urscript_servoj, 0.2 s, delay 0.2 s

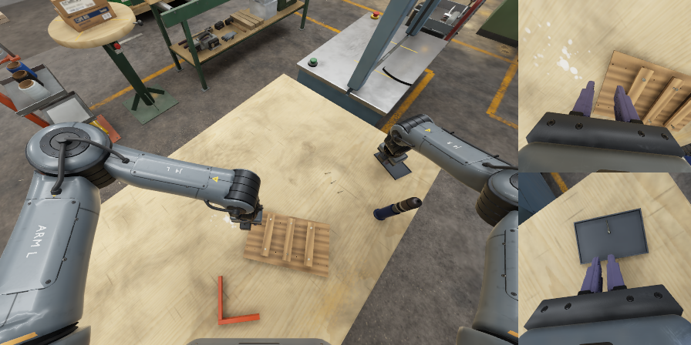R joints 90 43 -125 55 -58 -9 -5, 612 -569 50, 18 -44 -88, -92 -39 0, 14. L joints 94 15 -110 117 -71 -5 6, 338 38 81, -1 -1 -100, -9 -100 1, 38. Torso joints 367. Base. Head 0 64. Camera 222 0 719, 44 0 -90, 0 -100 0
servoj([1.5676, 0.7456, -2.1768, 0.9597, -1.0047, -0.1584, -0.0959]) # right
rq_move(217) # right
servoj([1.6385, 0.2638, -1.9240, 2.0498, -1.2338, -0.0884, 0.0963]) # left
rq_move(153) # left
set_torso([0.367])
set_base([0.000, 0.000, 0.0000])
set_head([0.0019, 1.1186])

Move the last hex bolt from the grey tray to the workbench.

servoj([1.4971, 0.7111, -2.1983, 0.6840, -0.9086, -0.0228, -0.2673]) # right
servoj([1.6359, 0.2631, -1.9263, 2.0476, -1.2332, -0.0898, 0.0942]) # left
set_torso([0.368])
set_head([0.0038, 1.1185])
